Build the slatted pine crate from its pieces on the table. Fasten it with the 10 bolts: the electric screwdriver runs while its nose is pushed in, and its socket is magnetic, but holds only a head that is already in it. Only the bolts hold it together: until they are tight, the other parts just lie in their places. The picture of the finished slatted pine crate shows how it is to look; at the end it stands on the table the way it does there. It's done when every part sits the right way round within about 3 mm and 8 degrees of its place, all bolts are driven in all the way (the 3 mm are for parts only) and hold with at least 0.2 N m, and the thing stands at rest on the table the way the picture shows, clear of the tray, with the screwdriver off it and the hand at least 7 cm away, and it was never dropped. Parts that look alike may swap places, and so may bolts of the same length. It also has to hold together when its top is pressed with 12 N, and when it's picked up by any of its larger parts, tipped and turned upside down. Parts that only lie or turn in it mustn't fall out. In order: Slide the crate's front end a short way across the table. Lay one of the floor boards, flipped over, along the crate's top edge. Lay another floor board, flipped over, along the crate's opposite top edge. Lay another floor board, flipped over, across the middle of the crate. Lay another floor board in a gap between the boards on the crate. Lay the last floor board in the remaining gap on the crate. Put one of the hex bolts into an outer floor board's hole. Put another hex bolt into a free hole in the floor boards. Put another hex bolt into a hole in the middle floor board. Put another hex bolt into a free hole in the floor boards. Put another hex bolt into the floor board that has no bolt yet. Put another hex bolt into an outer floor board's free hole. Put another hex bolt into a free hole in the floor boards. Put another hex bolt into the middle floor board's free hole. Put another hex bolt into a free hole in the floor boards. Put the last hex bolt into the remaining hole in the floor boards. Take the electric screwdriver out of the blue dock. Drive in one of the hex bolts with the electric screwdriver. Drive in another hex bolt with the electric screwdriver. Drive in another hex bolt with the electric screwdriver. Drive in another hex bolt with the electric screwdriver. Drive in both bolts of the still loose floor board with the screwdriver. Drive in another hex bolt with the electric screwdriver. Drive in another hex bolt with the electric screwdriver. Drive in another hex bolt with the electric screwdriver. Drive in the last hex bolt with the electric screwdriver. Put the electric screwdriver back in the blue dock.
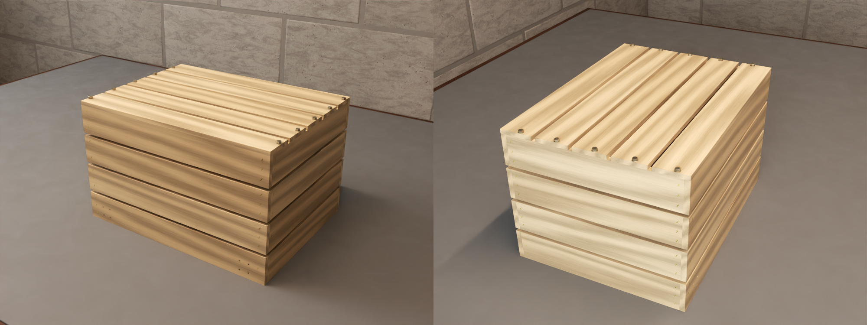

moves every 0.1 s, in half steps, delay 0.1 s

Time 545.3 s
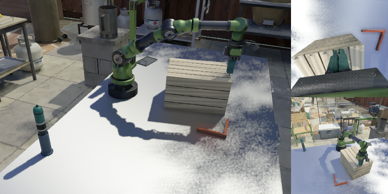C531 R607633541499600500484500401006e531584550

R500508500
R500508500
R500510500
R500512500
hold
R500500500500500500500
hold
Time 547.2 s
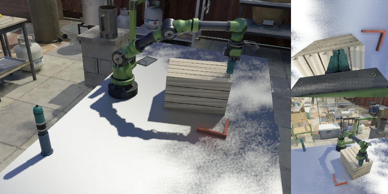C531 R607633541500600500484500401006e530583550

R502504500
R502508500
R500510500
R500512500
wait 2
R500500498
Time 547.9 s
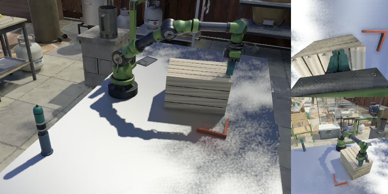C531 R607635541500600500484500401006e530583550

hold
hold
hold
hold
hold
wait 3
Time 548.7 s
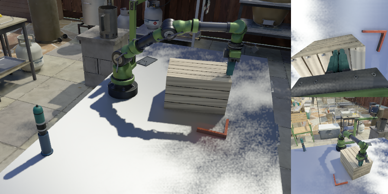C531 R607635541500600500484500401006e530583549

hold
hold
hold
hold
hold
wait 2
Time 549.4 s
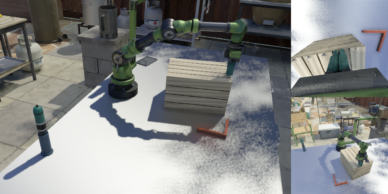C531 R607635541500600500484500401006e530583549

hold
hold
hold
hold
hold
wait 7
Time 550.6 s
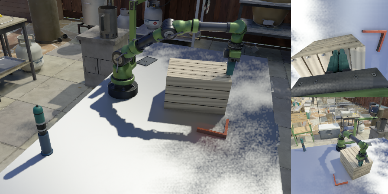C531 R607635541500600500484500401006e530583549

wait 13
R500500500500500500514
R500500500500500500507
hold
hold
hold
hold
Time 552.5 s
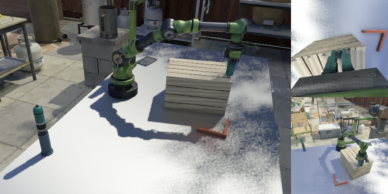C531 R607635541500600500484500401013e530583549

hold
R500496500
R500494500
R500490502
R498484502
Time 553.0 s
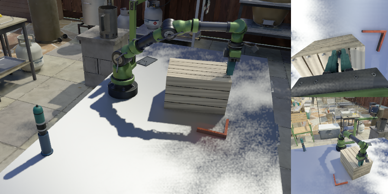C531 R607634541500600500484500401013e530583550

R498478502
R500476502
R500480506500496500500
R501486514500492500500
R502486530500482500500
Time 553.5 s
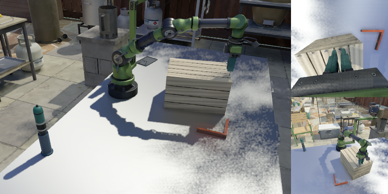C531 R607629543500600500486500401013e531583552

R503484550500470500500
R504488572500456500500
R505492588500448500500
R499494596500442500500
R495494596500440500500
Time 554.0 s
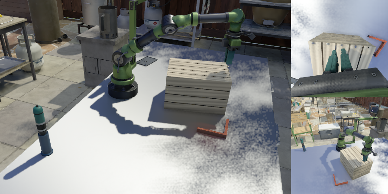C531 R607625560500600500522500402013e530579559

R491498599500438500500e497490522
R488500601500438500500
R483504597500440500500
R477508595500440500500
R473516596502438500500
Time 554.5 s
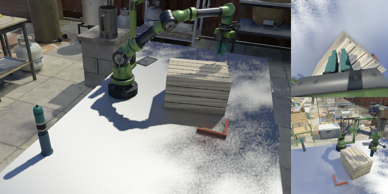C531 R603626587500600499572499430013e529576566

R471522596502438502500
R467528592500440502500
R463532586500440500500e499498512
R459530586500440500500
R457528587500440500500
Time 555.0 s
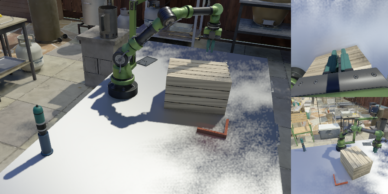C531 R594633611500600499598500481013e528574571

R453528583502438500500
R448530577502438500500
R444530577500440500500e505504514
R442530573500440500500
R442530569500438500500
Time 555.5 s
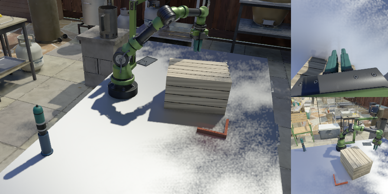C531 R580641633500600499592500538013e528574575

R440528565500438502500
R439528561500440502500
R439530559502440500503e509510518
R435532558502438500500
R431532558500438500500
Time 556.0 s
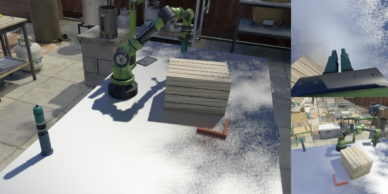C531 R563649650500600500556500583013e530576581

R431530554500440500500
R431530550500440500496e510514528
R428530546500440500500
R426532542500438502500
R426534538500438502505
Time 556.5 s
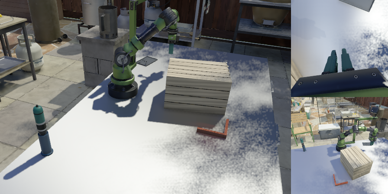C531 R543657663501600500501500600016e531579590

R426534536500440500500e508520534
R426532532500440500500
R423532526500438500500
R421530522502438500500
R423528518500442502500
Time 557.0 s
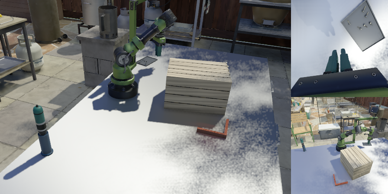C531 R523666671501600500446501584011e532583599

R433530514500448502500e502518532
R445536511500456500500
R460534508500470500500
R474530503500482500500
R490524501
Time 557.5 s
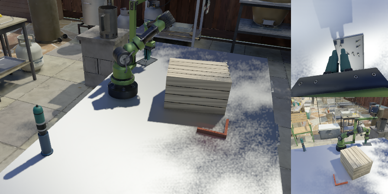C531 R507676674501600500417501555011e531588607

R498516502
hold
R500500500500500500500
hold
hold
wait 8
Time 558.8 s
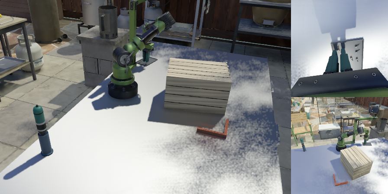C531 R507678674501600500416501555011e531589608

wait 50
R500502500
R500508500
R502514500
R500518500500502500500
R500520500
R500516500
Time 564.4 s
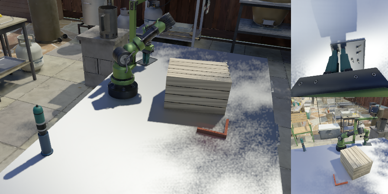C531 R507682674501600500417501555011e532590609

R500512502
hold
hold
R502502500502500500489
hold
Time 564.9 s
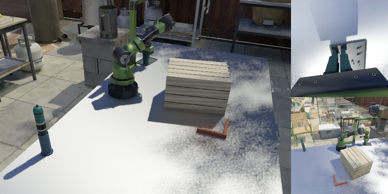C531 R507683675501600500417500555011e532591609

hold
R500502500
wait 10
R502500500
R502498500
R504492500e504504496
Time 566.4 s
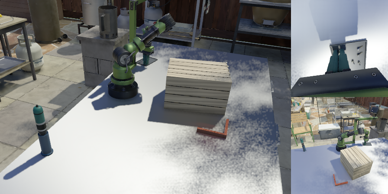C531 R507683675501600500417500555006e532591609

R502486500
R500480500
R500476500
R504476498498502500500
R508480498500506500500
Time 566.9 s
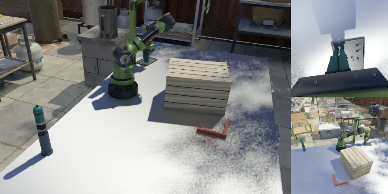C531 R508677674501600500417501556006e532589607

R520480495500516502500
R536474492500528502500
R557468489500542500500
R573464482500552500500
R583462473500558500500e504484456
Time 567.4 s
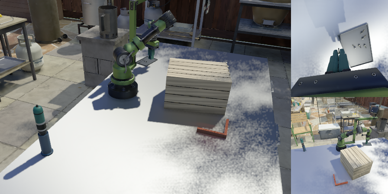C531 R520670672500600500438500578006e532584600

R584462467498562500500
R582462463498564500500
R580464462500562498500e498484458
R578464458500562498500
R578464456500562500500
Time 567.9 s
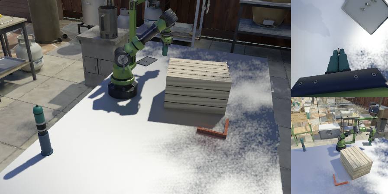C531 R542659662500600500492500600006e532580588

R577464450500562500500
R575462444500562500500
R569462440498562500500e490486464
R565464438498562500500
R562462434500562498500
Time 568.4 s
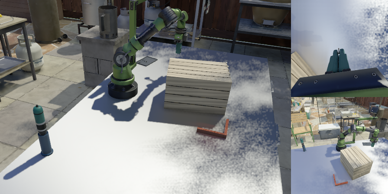C531 R562649647500600500549500587006e529576578

R564462430500562500500
R562462428500562500500
R558462427498562500500e491492474
R554462423498562500500
R550464421500562500500
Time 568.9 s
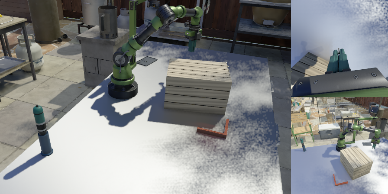C531 R578639628500600500589500545006e526572571

R545462417500560498500
R543464413500560500500
R541468410500560500500
R539470410498560500500e497500478
R535472408498560500500
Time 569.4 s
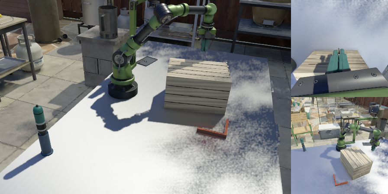C531 R591629602500600500599500484006e523570565

R531478406500562500500
R525484402500562500500
R519492401498562500500
R514498399498562500500
R512498399500560500500e496508468
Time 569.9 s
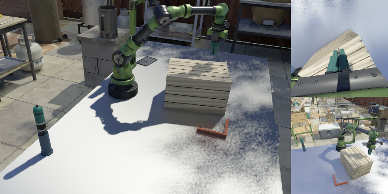C531 R597626578500600500577500436006e522571559

R508498397500560500500
R504498394498562500500
R500504396500562500500
R496510400500560500500
R493516406498554500500
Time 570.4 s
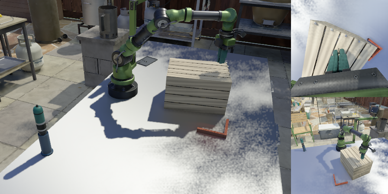C531 R598626550499600500529501404006e521573551

R491520414498548500500e494510466
R490524434500538498500
R492526456500526500500
R493522476500514500500
R495516490500506500500
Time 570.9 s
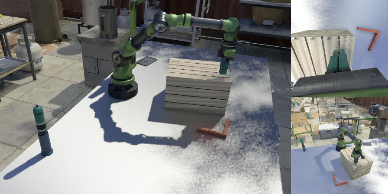C531 R596633534500600500498500400006e520575545

R498508498
hold
hold
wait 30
R500504504
R500508508
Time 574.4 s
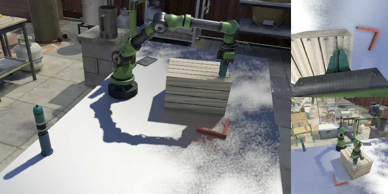C531 R596634534500600500497500400006e519575545

R498510508
R498510506
R498510502
R500508500500500500514
R500506500500500500507
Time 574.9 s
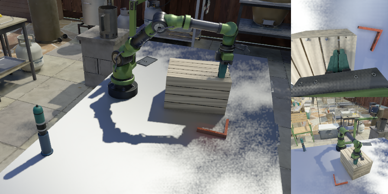C531 R596636536500600500498500400006e519575545

hold
hold
hold
hold
hold
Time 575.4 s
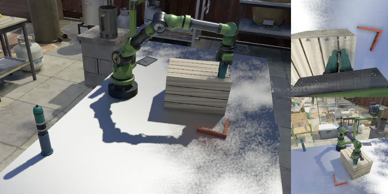C531 R596636535500600500497500400012e519575545

hold
hold
hold
hold
hold
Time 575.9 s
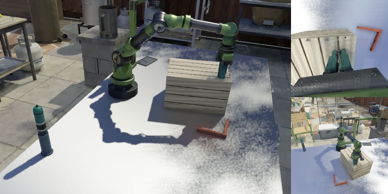C531 R596636535500600500497500400012e519575545

hold
hold
hold
hold
hold
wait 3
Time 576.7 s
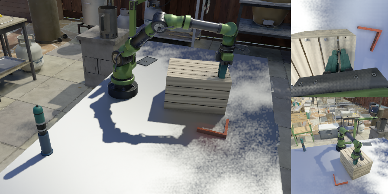C531 R596636535500600500497500400012e519575545

hold
hold
hold
hold
hold
hold
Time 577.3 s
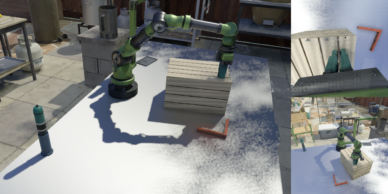C531 R596636535500600500497500400012e519575545

hold
R500504502500500500487
hold
hold
hold
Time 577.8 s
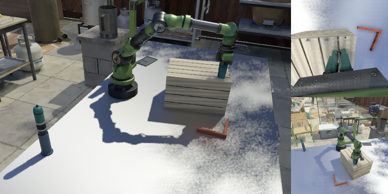C531 R596636535500600499497499400012e519574545

hold
hold
hold
hold
hold
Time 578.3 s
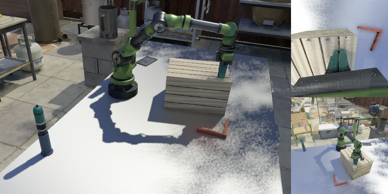C531 R596636536500600500497500400006e519574545

hold
hold
hold
hold
hold
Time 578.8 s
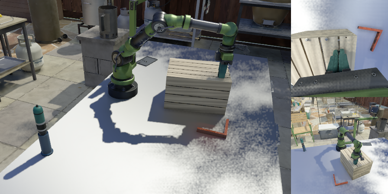C531 R596636536500600500497500400006e519574545

hold
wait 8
R500500500
R500496500
R500492500
R502486500
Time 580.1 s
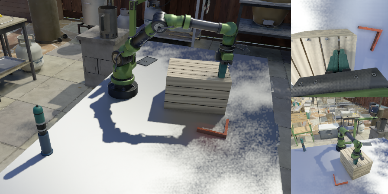C531 R596635536500600500497500400006e519574545

R502482500
R500482500
R500486500
R502492500
R508494494
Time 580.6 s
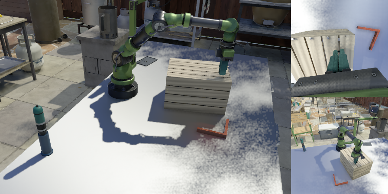C531 R596631536500600500498500400006e519574546

R513494487
R521494483
R525496481
R523500479
R519502483
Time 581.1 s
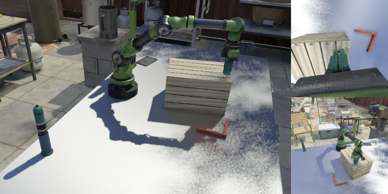C531 R602630531500600500497500400006e526580546

R513502487
R510500491
hold
hold
hold
